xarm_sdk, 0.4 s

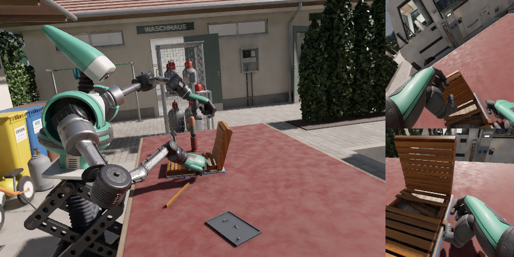R 496 -37 27, 10 57 -82, 99 -16 0, 13, tips 17 27 107, 17 67 108, 6 44 74, -10 40 66, -22 40 59. L 560 16 243, 10 -15 -98, -99 6 -11, 12, tips 17 -28 106, 17 -66 108, 6 -43 74, -10 -40 66, -21 -39 59. Base. Camera 359 -1144 481, 12 97 -22, 99 -14 -9
right.set_servo_cartesian([495.6, -37.2, 27.4, 179.7, -35.2, 80.8])
right.set_gripper_position(114)
right.move_thumb(16.9, 27.2, 106.7)
right.move_index(17.4, 66.8, 107.6)
right.move_middle(6.1, 43.5, 74.2)
right.move_ring(-10.0, 40.1, 66.3)
right.move_little(-21.7, 39.5, 59.2)
left.set_servo_cartesian([559.9, 15.7, 243.4, -173.9, -8.1, -94.4])
left.set_gripper_position(109)
left.move_thumb(17.3, -27.6, 106.5)
left.move_index(17.3, -66.4, 107.7)
left.move_middle(6.4, -43.5, 74.0)
left.move_ring(-9.6, -40.1, 66.0)
left.move_little(-21.4, -39.1, 59.3)
base.move(0.0, 0.0, 0.0)

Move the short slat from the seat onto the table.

right.set_servo_cartesian([498.0, -24.6, 11.9, 179.9, -35.4, 81.2])
right.set_gripper_position(116)
right.move_thumb(16.8, 27.1, 106.7)
right.move_index(17.3, 66.1, 107.6)
right.move_middle(5.9, 44.0, 73.8)
right.move_ring(-10.0, 40.2, 65.6)
right.move_little(-21.6, 39.5, 59.2)
left.set_servo_cartesian([559.9, 15.7, 243.3, -173.9, -8.1, -94.3])
left.move_thumb(17.2, -27.4, 106.6)
left.move_index(16.9, -66.4, 107.6)
left.move_middle(6.4, -43.5, 74.1)
left.move_ring(-9.7, -40.3, 66.1)
left.move_little(-21.5, -39.2, 59.9)
base.move(0.1, 0.0, 0.0)
